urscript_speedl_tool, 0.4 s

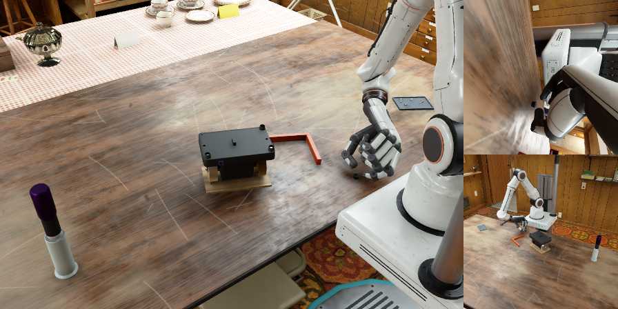R 325 745 919, -62 64 -44, 58 0 -82, 11, tips 24 43 155, 25 90 157, 9 61 105, -14 57 93, -31 56 85. Camera 766, 0 60 80, 100 0 0

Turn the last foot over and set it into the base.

speedl(in_tool([0.015, -0.001, 0.014, 0.00, 0.00, 0.00]), a=5)
rq_move(234)
set_thumb([0.000, 0.000, 0.000])
set_index([0.000, 0.000, 0.000])
set_middle([0.000, 0.000, 0.000])
set_ring([0.000, 0.000, 0.000])
set_little([0.000, 0.000, 0.000])
